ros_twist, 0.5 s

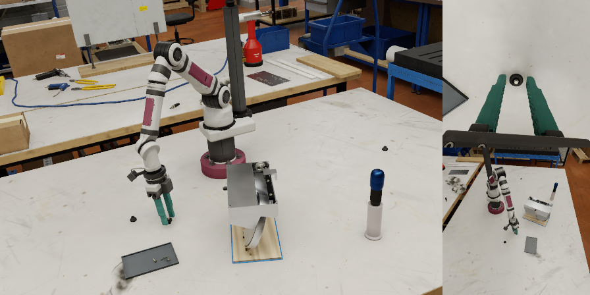R 237 -282 23, 7 8 -99, -71 71 0, 32. Camera 1382 -471 818, -85 29 -45, 37 92 -10

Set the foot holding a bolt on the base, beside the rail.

twist: {linear: {x: -0.001, y: 0.000, z: -0.011}, angular: {x: 0.00, y: 0.00, z: 0.00}}
gripper: {position: 0.032}
